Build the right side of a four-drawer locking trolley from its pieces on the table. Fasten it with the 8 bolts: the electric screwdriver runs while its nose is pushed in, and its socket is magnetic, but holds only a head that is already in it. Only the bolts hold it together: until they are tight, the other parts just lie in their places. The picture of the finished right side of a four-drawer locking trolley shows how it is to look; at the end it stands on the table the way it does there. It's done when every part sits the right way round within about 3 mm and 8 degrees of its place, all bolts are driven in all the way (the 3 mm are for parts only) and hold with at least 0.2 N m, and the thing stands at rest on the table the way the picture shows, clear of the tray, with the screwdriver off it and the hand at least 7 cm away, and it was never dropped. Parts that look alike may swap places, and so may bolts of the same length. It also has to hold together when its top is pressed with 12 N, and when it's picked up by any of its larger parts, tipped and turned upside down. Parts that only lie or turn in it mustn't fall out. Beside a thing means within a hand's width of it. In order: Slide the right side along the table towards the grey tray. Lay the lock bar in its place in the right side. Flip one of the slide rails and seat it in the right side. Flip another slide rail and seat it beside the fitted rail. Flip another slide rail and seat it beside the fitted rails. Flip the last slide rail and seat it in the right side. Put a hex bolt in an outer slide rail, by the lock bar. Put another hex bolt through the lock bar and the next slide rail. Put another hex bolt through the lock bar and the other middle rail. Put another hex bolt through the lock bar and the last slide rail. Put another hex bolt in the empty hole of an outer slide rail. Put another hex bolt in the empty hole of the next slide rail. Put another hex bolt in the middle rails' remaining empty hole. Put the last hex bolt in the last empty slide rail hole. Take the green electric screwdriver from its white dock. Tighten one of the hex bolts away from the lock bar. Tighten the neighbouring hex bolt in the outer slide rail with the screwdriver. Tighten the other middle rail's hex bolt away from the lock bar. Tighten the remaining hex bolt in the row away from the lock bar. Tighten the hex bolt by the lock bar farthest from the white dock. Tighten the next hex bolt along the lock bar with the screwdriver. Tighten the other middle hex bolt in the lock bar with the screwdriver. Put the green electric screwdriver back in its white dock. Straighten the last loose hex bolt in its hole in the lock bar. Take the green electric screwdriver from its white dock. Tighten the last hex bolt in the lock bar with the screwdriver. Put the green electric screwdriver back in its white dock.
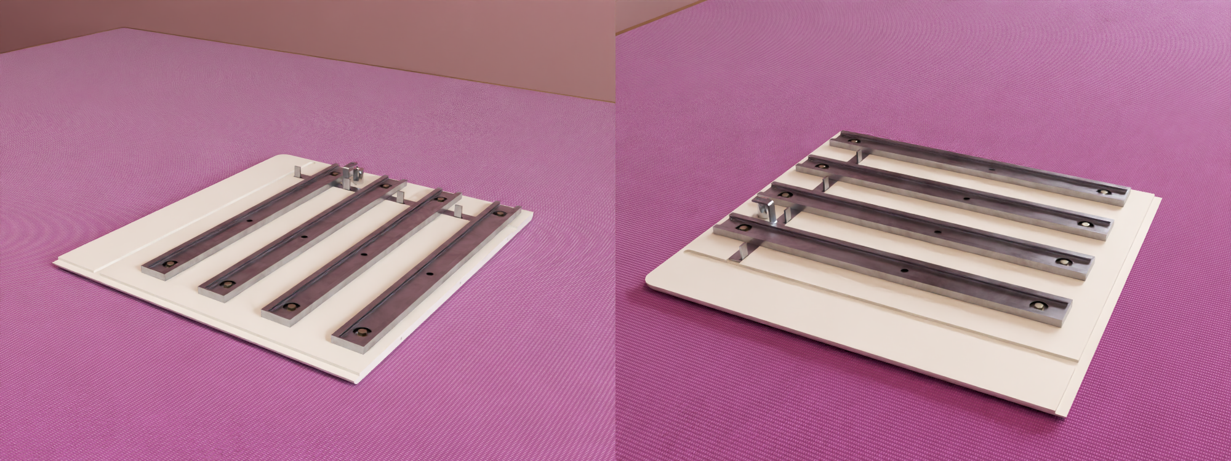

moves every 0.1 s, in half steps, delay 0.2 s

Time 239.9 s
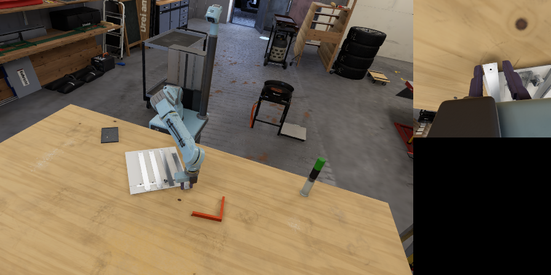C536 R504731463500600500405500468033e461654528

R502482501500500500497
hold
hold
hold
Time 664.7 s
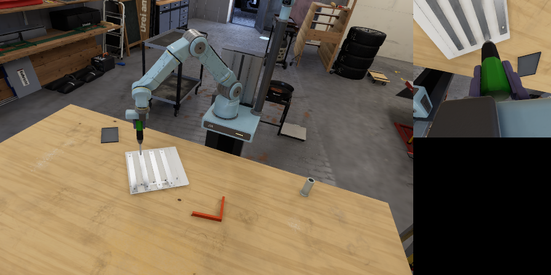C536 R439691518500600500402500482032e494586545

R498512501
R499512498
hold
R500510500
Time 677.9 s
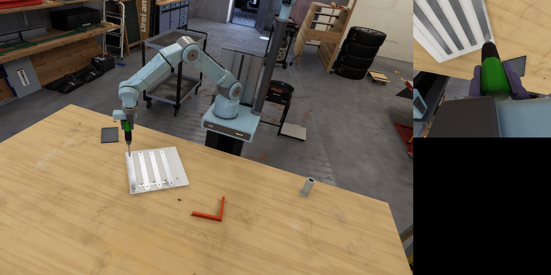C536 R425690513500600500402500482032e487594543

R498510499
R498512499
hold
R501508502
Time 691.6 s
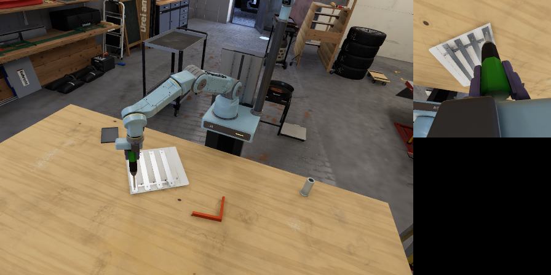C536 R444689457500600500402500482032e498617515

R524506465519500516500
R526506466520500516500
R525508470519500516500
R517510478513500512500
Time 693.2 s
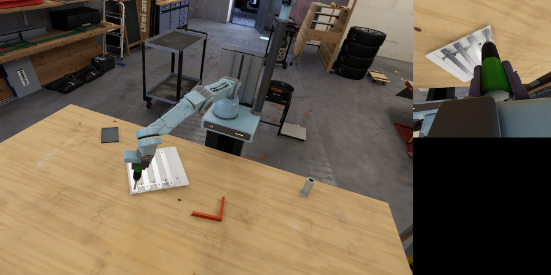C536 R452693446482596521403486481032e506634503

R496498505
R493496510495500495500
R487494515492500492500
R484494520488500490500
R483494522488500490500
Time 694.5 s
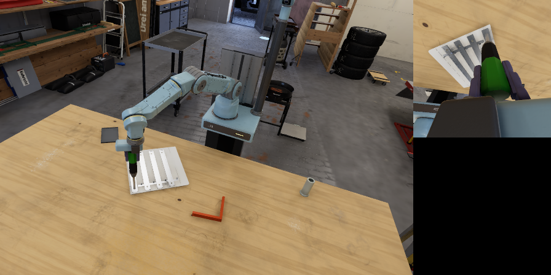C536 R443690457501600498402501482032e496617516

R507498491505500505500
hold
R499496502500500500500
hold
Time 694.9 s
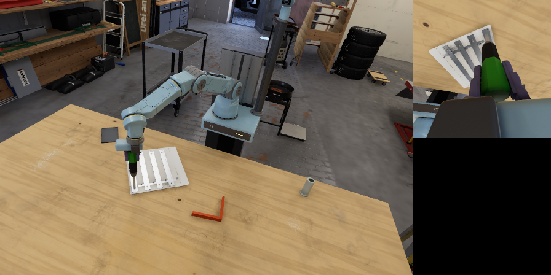C536 R444690456500600499402500482032e497617515

hold
R500498500
R500500500
R500504500
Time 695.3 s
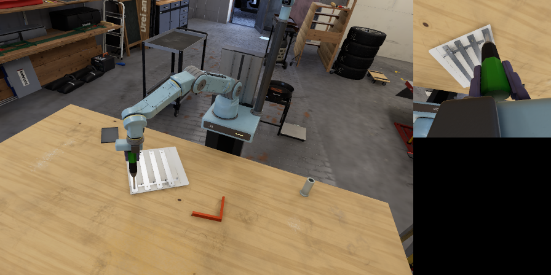C536 R444690456500600499402500482032e497617515

R500508500
R500510500
R498512499
R501512498
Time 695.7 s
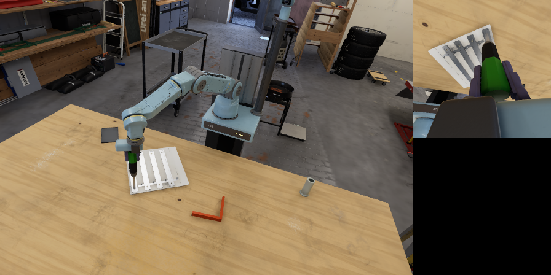C536 R444691456500600499402500482032e497618515

hold
hold
R500508500
R499508502
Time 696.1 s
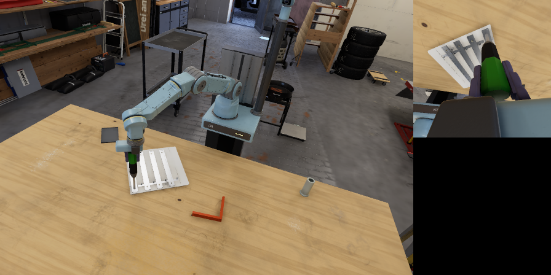C536 R444691456500600500402500482032e497618515

hold
R498508501
R496506499
hold
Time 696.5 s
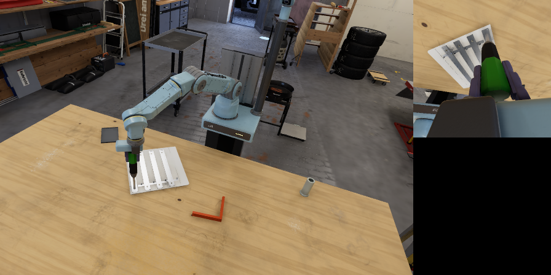C536 R444691457500600499402500482032e497618515

R499508498
hold
R500508500
hold
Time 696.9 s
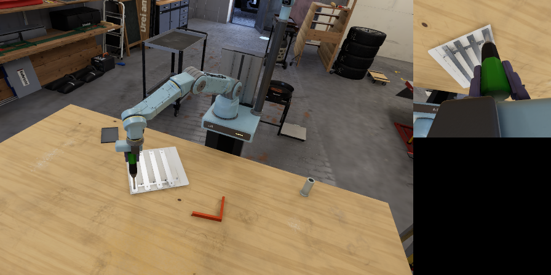C536 R443691456500600500402500482032e496618515

hold
hold
hold
hold
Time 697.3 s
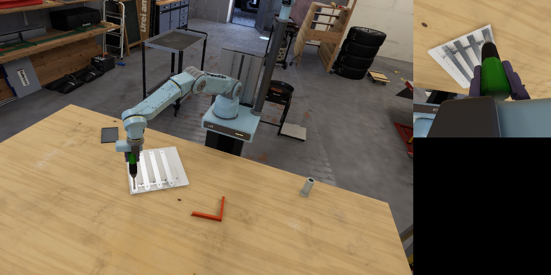C536 R444691456500600499402500482032e496618515

hold
hold
hold
R500508500
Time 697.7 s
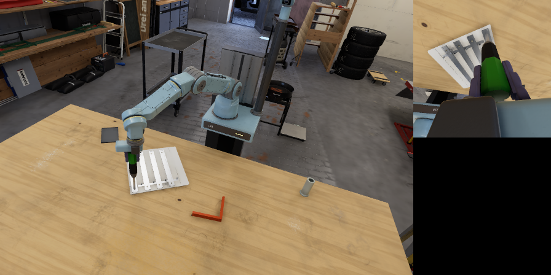C536 R444692456500600499402500482032e496618515

hold
hold
hold
hold
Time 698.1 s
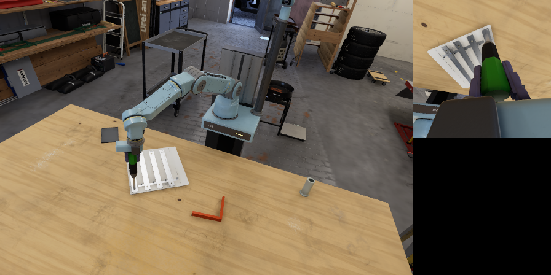C536 R444692456500600499402500482032e497618515

hold
hold
hold
hold
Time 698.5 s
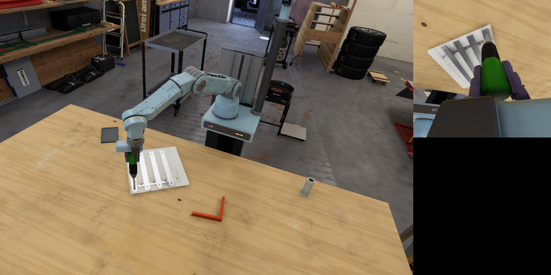C536 R444692456500600499402500482032e497618515

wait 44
R500498500
R500486500
R506476500
R512462501
R528468510
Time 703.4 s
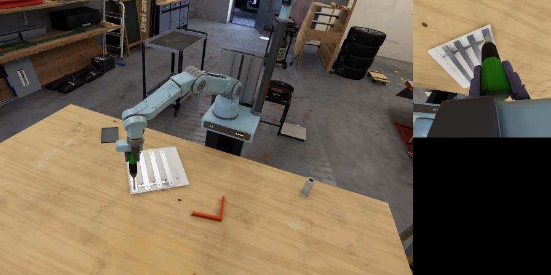C536 R444691456500600499402500482032e497616515

R547484517e540444507
R555494519
R549498518
R530506512
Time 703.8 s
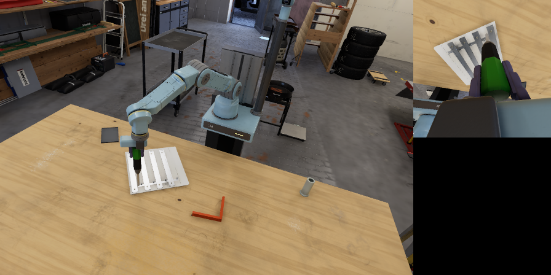C536 R451686459500600499402500482032e504606517

R515514504
R506512500
R502504501
hold
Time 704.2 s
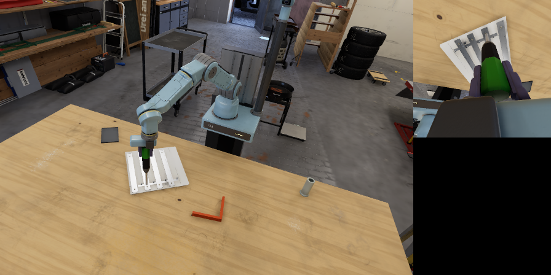C536 R457688461500600499402500482032e507603517

hold
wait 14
R500498500
R500502500
R500504500
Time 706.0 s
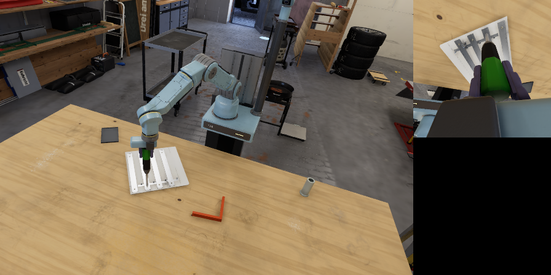C536 R457688461500600499402500482032e507603517

R500506500
R500506500
R500506500
R500510500
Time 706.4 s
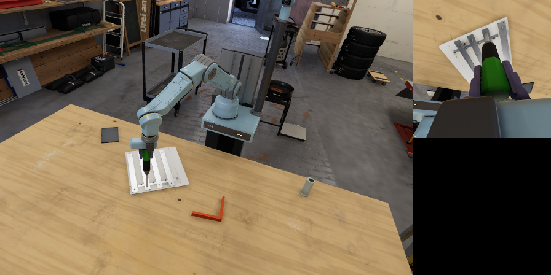C536 R457690461500600499402500482032e506604517

R500512500
R500512500
R501514498
R500512500
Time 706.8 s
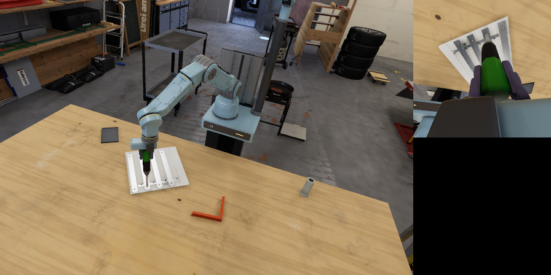C536 R457691461500600500402500482032e506604517

hold
R501508502
hold
R499508502
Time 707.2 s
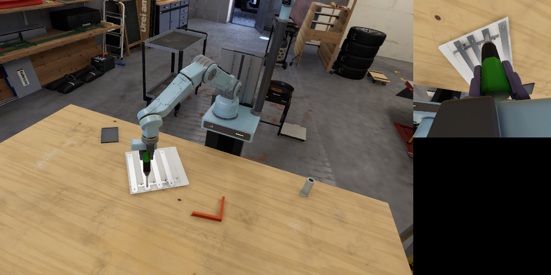C536 R457691461500600499402500482032e506604517

R498508501
hold
R498508501
R498506499
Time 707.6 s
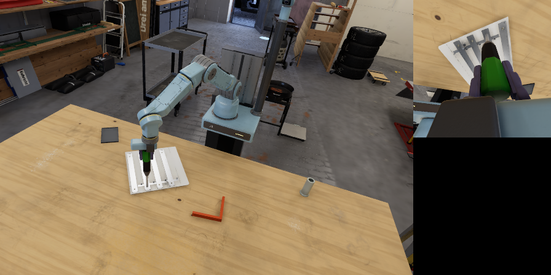C536 R457691461500600499402500482032e506604517

hold
hold
hold
R500506500
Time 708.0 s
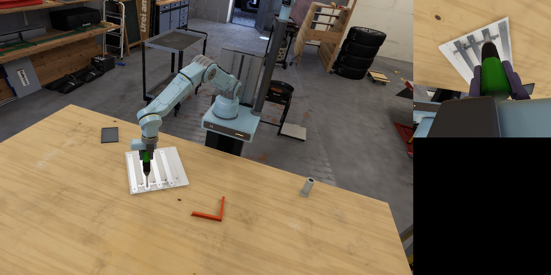C536 R457691461500600499402500482032e506605517

hold
hold
hold
hold
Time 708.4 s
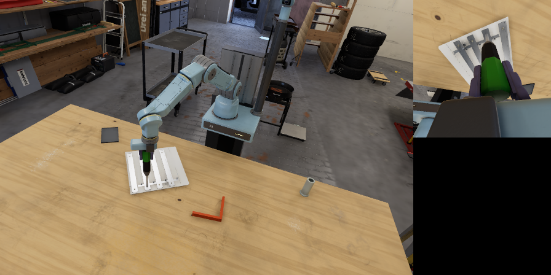C536 R457691461500600499402500482032e506605517

hold
hold
R499506502
R499508502
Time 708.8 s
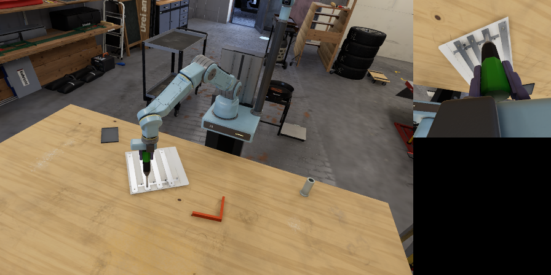C536 R457692461500600499402500482032e506605517

hold
hold
hold
hold
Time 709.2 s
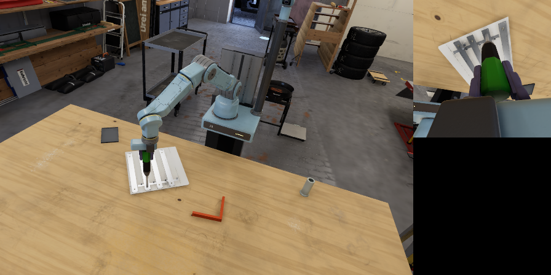C536 R457692461500600499402500482032e506605517

hold
hold
hold
hold
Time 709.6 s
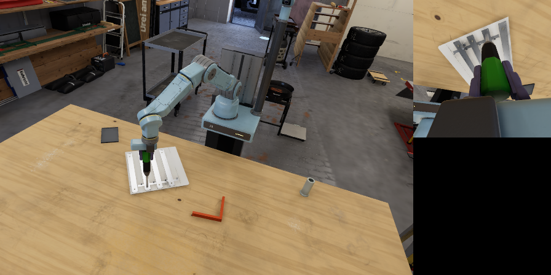C536 R457692461500600499402500482032e506605517

hold
hold
hold
hold
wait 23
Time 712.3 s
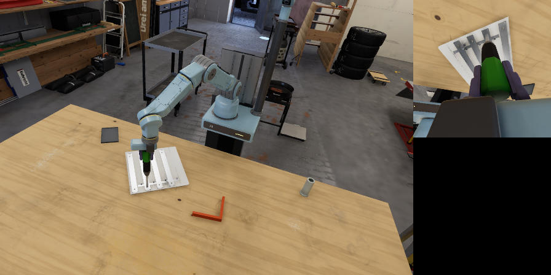C536 R457692461500600499402500482032e506605517

hold
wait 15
R499502502
R500490500
R502478501
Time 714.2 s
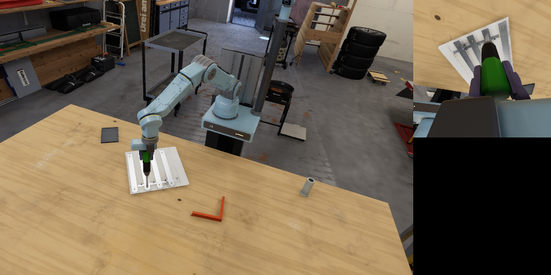C536 R457692461500600499402500482032e506604517

R506468502
R519464505
R540480511
R555494517
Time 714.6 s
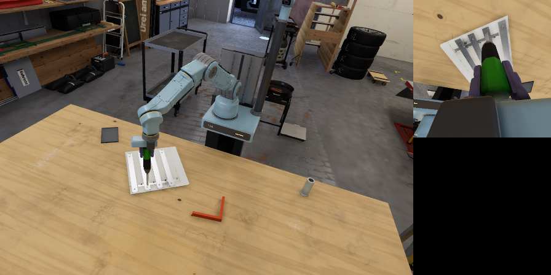C536 R459686462500600499402500482032e508601518

R553500519
R541504516
R523510508
R510512501
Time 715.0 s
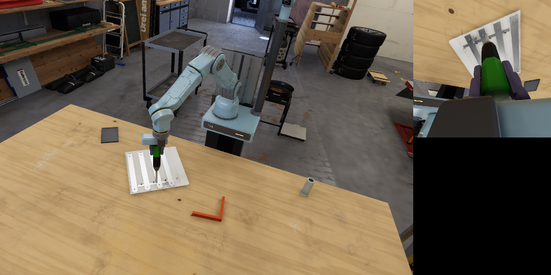C536 R470686465500600499402500482032e514594521

hold
R500500500
hold
hold
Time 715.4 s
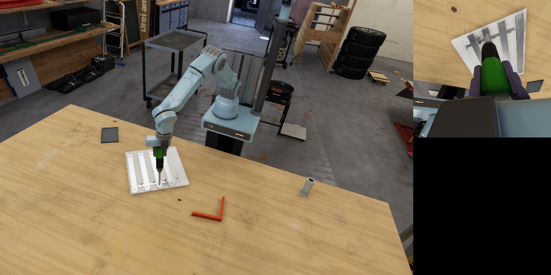C536 R471688465500600499402500482032e515594520

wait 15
R499500502
R501502502
R502502501
R500504500
R499506502
